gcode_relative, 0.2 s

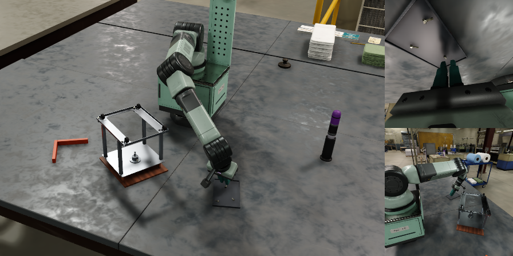R 413 306 39, -50 1 -87, -9 -100 4, 10. Camera 1627 649 1026, -79 -31 -53, -39 92 4

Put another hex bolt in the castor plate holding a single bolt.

G91 G1 X-2.0 Y3.7 Z-3.1 A1.4 B0.1 C2.8 S10.3
